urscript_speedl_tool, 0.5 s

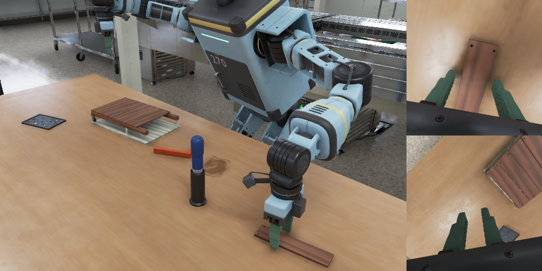R -396 364 1548, 0 100 0, 33 0 -94, 24. L 182 600 684, 1 100 0, 58 0 82, 60. Base. Camera 619, 0 44 90, 100 0 0

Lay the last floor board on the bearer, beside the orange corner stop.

speedl(in_tool([0.000, 0.000, 0.000, 0.00, 0.00, 0.00]), a=5) # right
rq_move(199) # right
speedl(in_tool([0.000, 0.000, 0.008, 0.00, 0.00, 0.00]), a=5) # left
rq_move(116) # left
set_base([0.000, 0.000, 0.000])
